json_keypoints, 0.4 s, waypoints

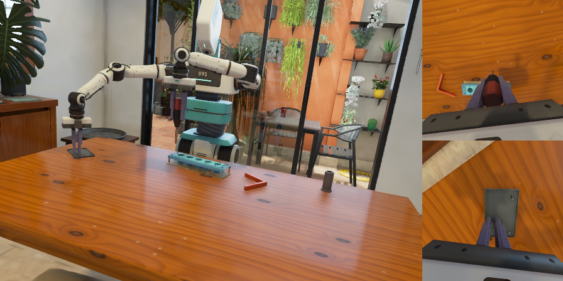R 541 -480 24, 0 0 -100, -78 63 -1, 12. L 518 49 271, -1 0 -100, 2 -100 -1, 34. Base. Camera 1725 634 500, -92 -32 -23, -35 93 10
{"right": {"points": [540.1, -479.9, 144.1, 553.1, -490.3, 24.2, 528.1, -470.2, 24.1]}, "left": {"points": [520.1, 48.7, 391.2, 519.1, 22.2, 271.0, 517.8, 76.4, 271.3]}, "base": [0.0, 0.0, 0.000]}

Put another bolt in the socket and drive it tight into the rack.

{"right": {"points": [540.3, -479.8, 133.0, 553.3, -490.2, 13.1, 528.4, -470.1, 13.0]}, "left": {"points": [519.8, 48.6, 392.2, 518.3, 39.1, 272.2, 517.8, 59.1, 272.3]}}
